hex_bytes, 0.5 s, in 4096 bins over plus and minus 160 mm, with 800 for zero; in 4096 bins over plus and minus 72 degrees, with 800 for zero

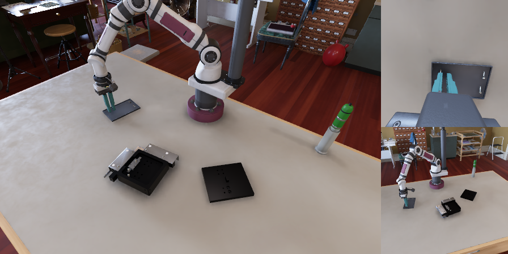R -359 631 794, -1 100 0, 76 1 65, 9. Camera 652, 1 68 73, 100 -1 0

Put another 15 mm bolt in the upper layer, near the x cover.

7C17A976B800800800C66
